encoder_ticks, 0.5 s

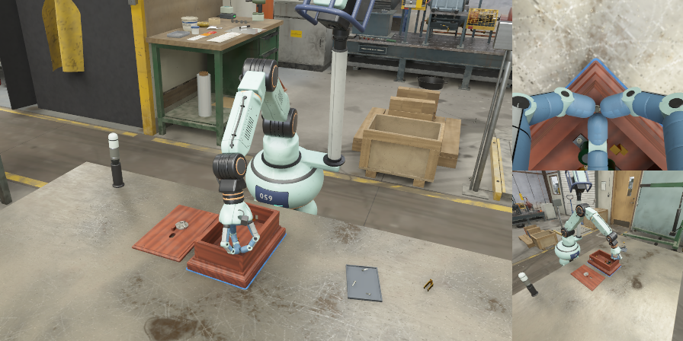R joints -6 31 87 17 37 71, 590 115 100, 24 23 -94, 24 -96 -17, 7, tips 0 -11 133, 10 6 132, -10 6 133. Torso joints 180. Base. Camera 1561 565 907, -82 -34 -45, -39 92 2
1980,2395,3038,2247,2474,2852,7,0,-11,133,10,6,132,-10,6,133,180,0,0,2048

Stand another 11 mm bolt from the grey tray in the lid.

1980,2394,3042,2248,2471,2850,7,0,-11,133,10,6,132,-10,6,133,180,0,0,2048
